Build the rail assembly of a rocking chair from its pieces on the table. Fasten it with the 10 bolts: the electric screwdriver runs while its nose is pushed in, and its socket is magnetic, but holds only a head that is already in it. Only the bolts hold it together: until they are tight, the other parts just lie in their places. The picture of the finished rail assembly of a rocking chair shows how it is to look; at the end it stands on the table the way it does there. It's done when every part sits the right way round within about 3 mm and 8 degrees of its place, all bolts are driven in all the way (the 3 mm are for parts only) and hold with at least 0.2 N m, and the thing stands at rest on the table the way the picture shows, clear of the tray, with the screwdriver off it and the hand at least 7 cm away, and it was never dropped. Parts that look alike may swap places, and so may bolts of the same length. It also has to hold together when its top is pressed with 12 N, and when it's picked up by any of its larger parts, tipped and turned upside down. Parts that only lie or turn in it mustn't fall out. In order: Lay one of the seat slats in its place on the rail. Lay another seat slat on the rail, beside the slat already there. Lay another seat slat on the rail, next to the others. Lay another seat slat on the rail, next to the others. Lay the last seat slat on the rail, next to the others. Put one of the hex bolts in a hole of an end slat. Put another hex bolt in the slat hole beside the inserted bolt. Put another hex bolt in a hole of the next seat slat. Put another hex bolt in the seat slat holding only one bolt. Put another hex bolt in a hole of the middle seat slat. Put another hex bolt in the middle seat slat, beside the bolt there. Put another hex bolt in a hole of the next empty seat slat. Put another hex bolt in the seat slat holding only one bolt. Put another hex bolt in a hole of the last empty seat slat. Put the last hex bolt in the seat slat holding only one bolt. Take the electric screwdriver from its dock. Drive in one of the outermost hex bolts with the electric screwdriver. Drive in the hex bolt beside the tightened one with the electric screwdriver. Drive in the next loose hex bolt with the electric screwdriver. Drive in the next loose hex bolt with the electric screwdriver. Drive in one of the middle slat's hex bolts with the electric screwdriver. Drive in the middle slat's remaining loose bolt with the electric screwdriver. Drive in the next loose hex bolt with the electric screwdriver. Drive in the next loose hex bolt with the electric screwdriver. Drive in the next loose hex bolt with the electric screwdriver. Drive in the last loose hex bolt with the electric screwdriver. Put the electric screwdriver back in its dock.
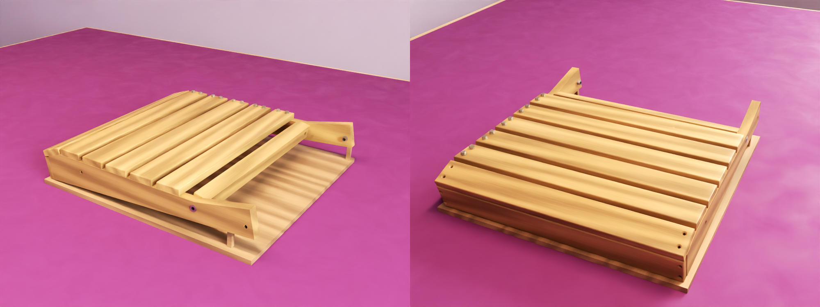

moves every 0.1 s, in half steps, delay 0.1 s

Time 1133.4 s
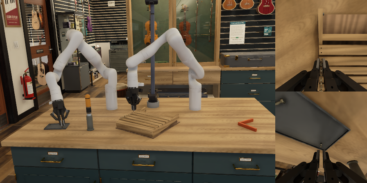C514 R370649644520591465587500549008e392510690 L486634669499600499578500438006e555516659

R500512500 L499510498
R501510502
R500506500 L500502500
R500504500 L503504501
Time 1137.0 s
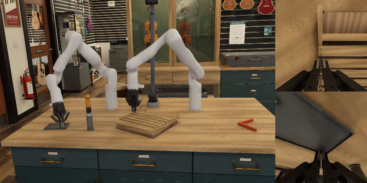C514 R370652644520591465587500549002e390511689 L486637669499600499578500438006e554517658

hold
hold
hold
hold
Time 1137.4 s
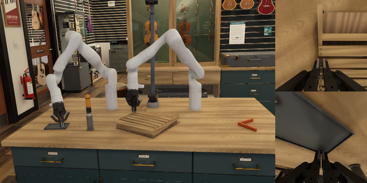C514 R370652644520591465587500549002e390511689 L486637669499600499578500438006e554517658

hold
hold
hold
hold
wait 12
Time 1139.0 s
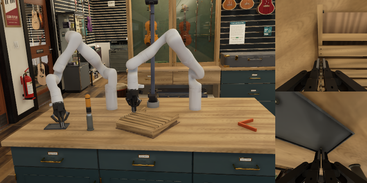C514 R370652644520591465587500549002e390511689 L486637669499600499578500438006e554517658

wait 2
R500500500 L500502500
R500492500 L500504500
R503476501
R504450500499496503500 L500504500
R510436502498488505500 L500504500500500500508
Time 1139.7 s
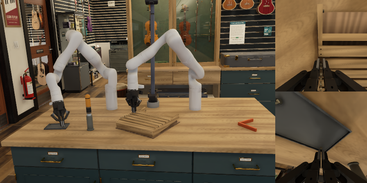C514 R371649644520591465587500549002e391510690 L486638669499600499578500438006e554518658

R518436505495476509500
R523442507494466511500
R526446508492462512500
R526448510493462514500
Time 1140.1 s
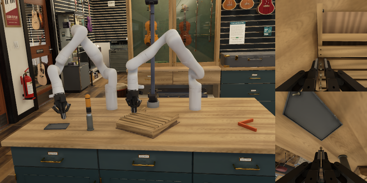C514 R375634645520591465573510567002e401500698 L486638669499600499578500438014e554518658

R525452511493464514500
R526454508492464512500
R526458510494464511500 L500496500
R527462512492464512500 L500490500
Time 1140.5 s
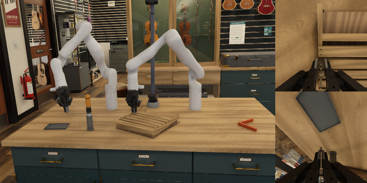C514 R380626648520592465555519582002e406495704 L486638669499600499578500438014e554518658

R526464510492462512500 L500480500
R526468510492464512500 L498470501501502502500
R527470507492464512500 L493458499500508504500
R527474507494464511500 L484458494501514506500
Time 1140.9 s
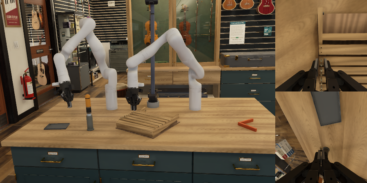C514 R385619650521591465529528591002e411490711 L486633669498600499577501437014e555516659

R526476508494462511500 L474472492500524511500
R528478509492462512500 L468488492500530515500
R528482509492464512500 L465494496499534518500
R528482509492464512500 L464492494499534518500
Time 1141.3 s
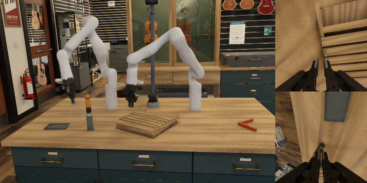C514 R391614652522592467500534594002e415487716 L480628668489599500564507424014e559515657

R529484511493462510500 L463490497497532517500
R527484512493462510500 L464492498497532517500
R526488510493464510500 L464492503495532518500
R526488508491464510500 L466494498495532518500
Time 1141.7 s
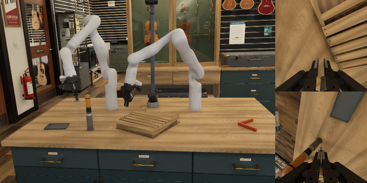C514 R396611655524592468472538588002e419485721 L472626668477597503543512410014e562517653

R524492509491462510500 L464492503493532518500
R525494511493462510500 L466494502493530518500
R525492511493464510500 L467492508491532519500
R526490510491464510500 L467492508491532519500
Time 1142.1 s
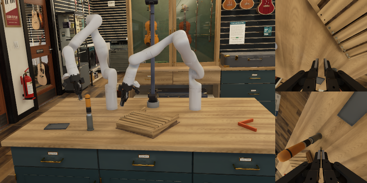C514 R401609657525592469447540575002e421484724 L465624669466594504519512403014e564520649

R526492510491462509500 L467492508491530519500
R527494512493462508500 L468496508488528518500
R527496512493462508500 L470494511488526518500
R528494509493462508500 L473492512491522515500
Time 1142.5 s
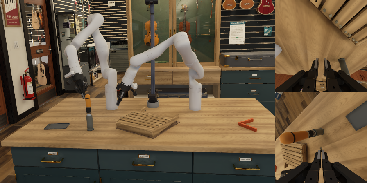C514 R406608659527592471426539555002e423483727 L458623671455589506496505400014e565523646

R526494510493462508500 L484496507493516510500
R526494510491462509500 L489498505496508506500
R526498510491464509500 L495498502497504503500
R526498510492464506500
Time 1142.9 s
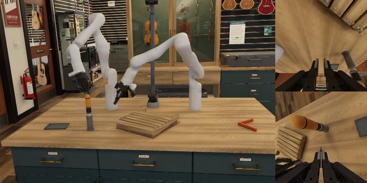C514 R412607661529592473412537529002e425482730 L455622673450586507486500401014e565524645

R526498510492462506500 L500500500500500500500
R526498510492462506500
R526500510492462506500
R526500510491462504500
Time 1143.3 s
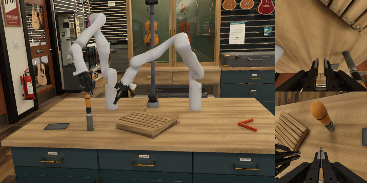C514 R417606663532592476406533502002e427482732 L455622673449586507486500401014e565524645

R527502512491462504500
R529504511491462504500
R526506510489462505500
R526508508489462505500
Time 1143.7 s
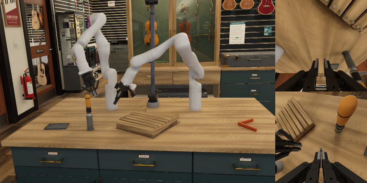C514 R423607665535591479409528470002e427481733 L455622672449586507486500401014e565524645

R526510510491462504500
R528512509490462502500
R528514509490462502500
R526516510490464502500
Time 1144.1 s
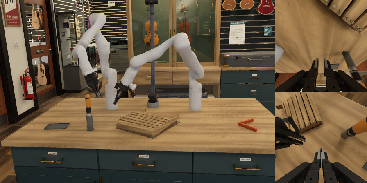C514 R428609667538591482419523446002e427482732 L455622672449586507486500401014e565524645

R529518511489464500500
R529522511487462501500
R526526510487462501500
R527530512489462500500
